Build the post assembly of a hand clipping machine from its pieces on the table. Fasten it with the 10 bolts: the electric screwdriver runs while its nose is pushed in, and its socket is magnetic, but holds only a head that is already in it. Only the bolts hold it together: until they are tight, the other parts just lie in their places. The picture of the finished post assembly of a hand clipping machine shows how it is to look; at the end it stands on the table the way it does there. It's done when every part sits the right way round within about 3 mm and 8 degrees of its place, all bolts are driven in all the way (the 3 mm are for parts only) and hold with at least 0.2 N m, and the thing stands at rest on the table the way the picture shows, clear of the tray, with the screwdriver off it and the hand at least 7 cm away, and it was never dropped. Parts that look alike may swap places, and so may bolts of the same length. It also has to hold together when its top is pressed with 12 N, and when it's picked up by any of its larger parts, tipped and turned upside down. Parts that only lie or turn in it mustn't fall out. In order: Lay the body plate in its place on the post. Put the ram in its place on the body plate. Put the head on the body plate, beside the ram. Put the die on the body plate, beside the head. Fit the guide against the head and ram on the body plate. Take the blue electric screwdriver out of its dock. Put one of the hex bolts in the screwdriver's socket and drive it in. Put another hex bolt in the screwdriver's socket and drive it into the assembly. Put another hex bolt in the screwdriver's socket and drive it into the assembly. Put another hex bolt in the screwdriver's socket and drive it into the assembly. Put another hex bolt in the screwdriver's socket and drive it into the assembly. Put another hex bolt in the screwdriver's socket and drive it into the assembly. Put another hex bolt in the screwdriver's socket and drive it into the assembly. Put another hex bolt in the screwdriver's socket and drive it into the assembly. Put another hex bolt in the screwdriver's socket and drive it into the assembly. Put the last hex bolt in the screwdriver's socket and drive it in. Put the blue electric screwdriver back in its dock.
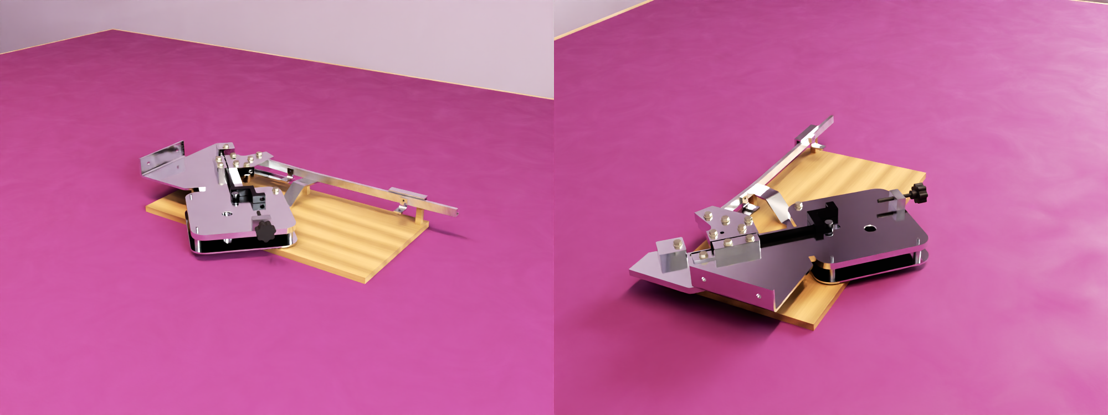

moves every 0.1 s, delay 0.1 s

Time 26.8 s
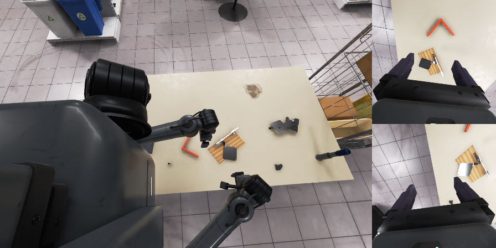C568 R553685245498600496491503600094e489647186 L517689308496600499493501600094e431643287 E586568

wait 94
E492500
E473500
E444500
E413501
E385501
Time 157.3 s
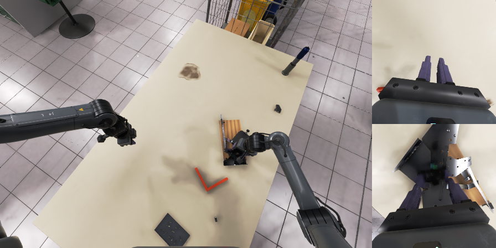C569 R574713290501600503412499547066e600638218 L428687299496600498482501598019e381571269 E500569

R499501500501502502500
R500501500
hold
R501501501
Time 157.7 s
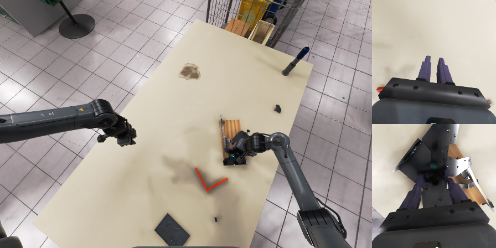C569 R574713290500600504413499549066e600638217 L428687299496600498482501598019e381571269 E500569

R501502501
R501502501500499501500
hold
R501502501500500501500
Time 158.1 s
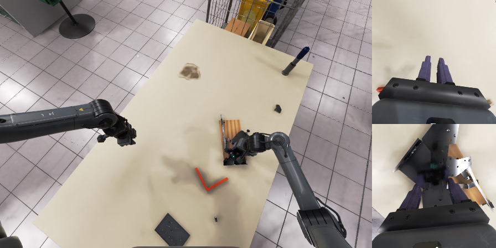C569 R574713290501600503412499548066e600638218 L428687299496600498482501598019e381571269 E500569

hold
hold
Re489507493
hold
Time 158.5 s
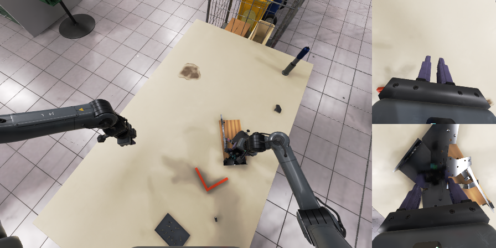C569 R574713290501600503412499548066e600638218 L428687299496600498482501598019e381571269 E500569

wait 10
R499502500
hold
R499501499500499502500
R499502497
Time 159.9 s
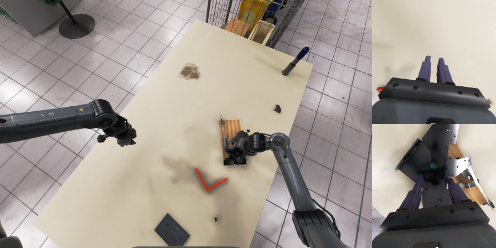C569 R574713290501600503412499548066e597640216 L428687299496600498482501598019e381571269 E500569

R501502496
R502502496
R503502498
R503502501
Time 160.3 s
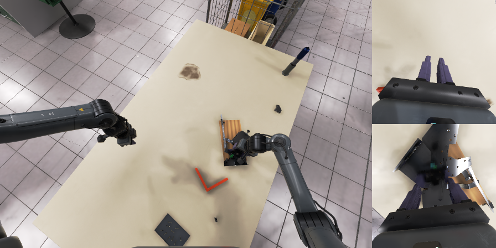C569 R574713290500600504412498547066e598639215 L428687299496600498482501598019e381571269 E500569

R502502502500501501500
R501502504500502501500
R499502503
R498501503501501501500
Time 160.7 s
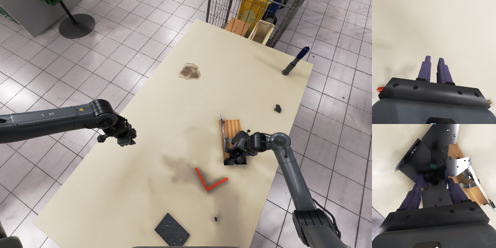C569 R574713290500600503413499549066e597639217 L428687299496600498482501598019e381571269 E500569

R498500501
R498500499
R499501499500499502500
R500502498500498501500
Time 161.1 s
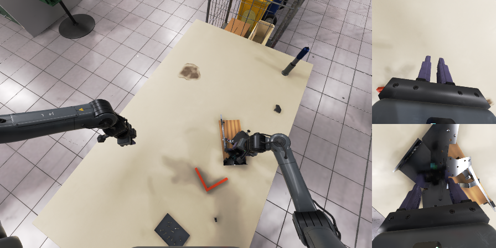C569 R574713290500600504413499549066e597640216 L428687299496600498482501598019e381571269 E500569

R501503499
R502503500500499501500
hold
R501502501
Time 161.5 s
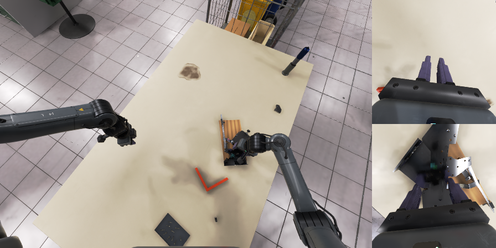C569 R574713290501600504412499548066e598639216 L428687299496600498482501598019e381571269 E500569

R500502502
R499501502
R499501501500501502500
hold
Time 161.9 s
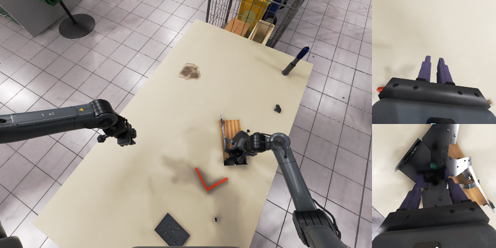C569 R574713290501600503412499548066e597639216 L428687299496600498482501598019e381571269 E500569

R499501500501501501500
R500501500501501501500
hold
R501502501
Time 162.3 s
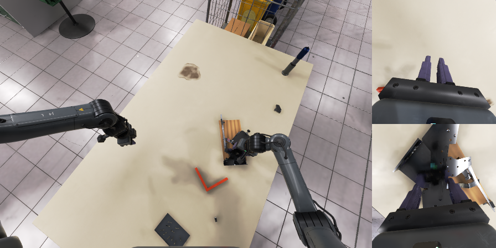C569 R574713290501600504413499549066e597640216 L428687299496600498482501598019e381571269 E500569

R501503501
R501503501500499501500
R500502501
R500501501500498502500
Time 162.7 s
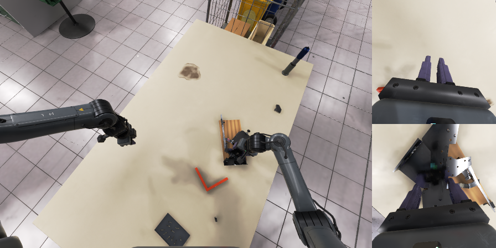C569 R574713290501600503412499548066e597640216 L428687299496600498482501598019e381571269 E500569

R499501501500499502500
hold
R499501501501501501500
hold
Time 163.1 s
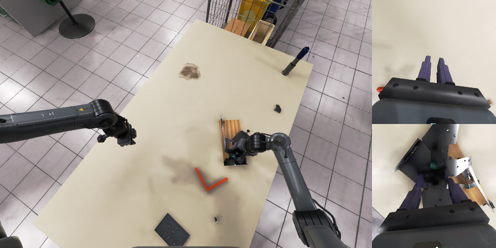C569 R574713290501600503412499548066e597639216 L428687299496600498482501598019e381571269 E500569

hold
R499501501
Re491505498
Re491505498
Re492505498
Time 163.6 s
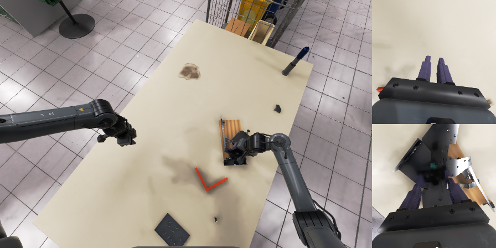C569 R574713290501600504412499548066e597640216 L428687299496600498482501598019e381571269 E500569

Re494504498
hold
hold
hold
